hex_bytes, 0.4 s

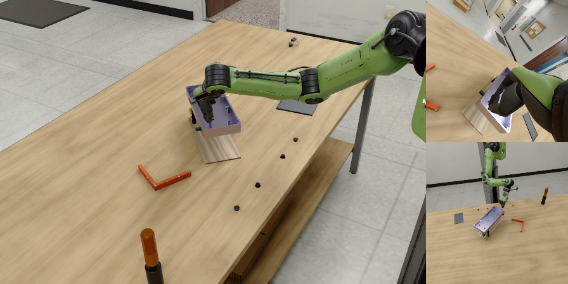R -45 738 1181, 12 98 14, -44 -8 89, 11, tips 16 30 124, 16 66 125, 7 45 63, -10 43 56. Base. Camera 937, -2 58 81, 100 4 0

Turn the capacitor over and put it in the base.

72A8898497CD7AE89AFFF7F18037F8800800800800800800800800800CE5777523
